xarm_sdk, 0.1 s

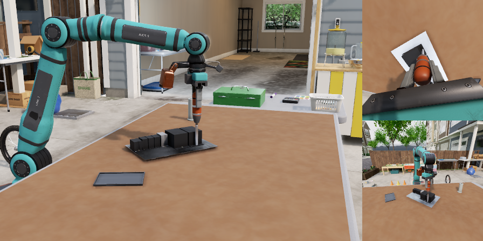R 802 30 177, 0 0 -100, 49 -87 0, 35. Camera 1116 -1372 475, -25 94 -25, 97 26 0
arm.set_servo_cartesian([802.0, 30.0, 176.8, 179.9, 0.1, 29.3])
arm.set_gripper_position(267)

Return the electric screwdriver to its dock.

arm.set_servo_cartesian([801.8, 30.0, 173.6, 179.9, 0.1, 29.3])
arm.set_gripper_position(190)
